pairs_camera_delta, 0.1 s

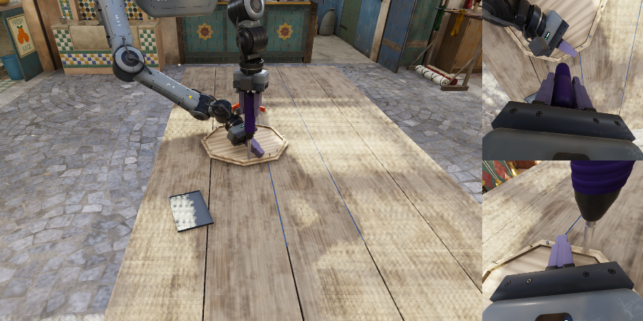R 63 -26 1079, 62 73 -30, -72 37 -59, 0. L 28 -155 976, -1 85 53, 94 19 -29, 34. Base. Camera 595, 1 -84 -54

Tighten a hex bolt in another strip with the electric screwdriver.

R: position x=-2 y=+3 z=+4 rotation rx=+0.3 ry=-0.4 rz=+0.5 | L: position x=+0 y=+1 z=+3 rotation rx=-0.1 ry=+0.0 rz=+0.0 grip=-33 | base forward=+0 left=+0 turn_left=+0.0
